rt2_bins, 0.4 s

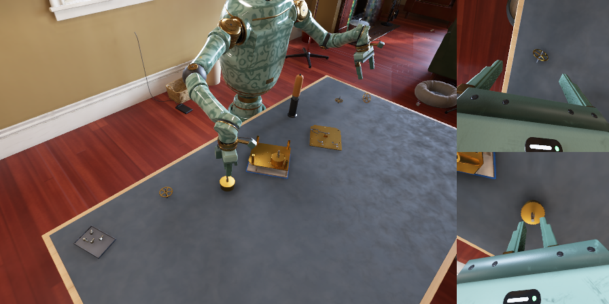R 482 -599 98, 0 0 -100, 85 -53 -1, 28. L 481 398 155, 39 14 -91, 2 -99 -14, 110. Base. Camera 1032 -1094 866, -55 49 -68, 67 74 0

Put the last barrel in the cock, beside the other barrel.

0 127 127 109 127 128 122 218 128 128 128 128 128 128 0 128 128 128
